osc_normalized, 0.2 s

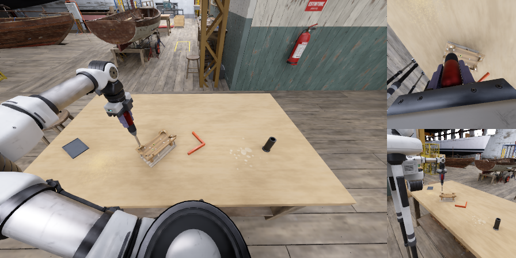R 683 296 280, 0 0 -100, 99 -15 0, 36. Base. Head 0 46. Camera 251 0 680, 69 0 -72, 0 -100 0

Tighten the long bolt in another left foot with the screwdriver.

[-0.002, 0.007, -0.005, 0.000, 0.000, 0.000, 1.00, 0.000, 0.000, 0.000, 0.000, 0.000]
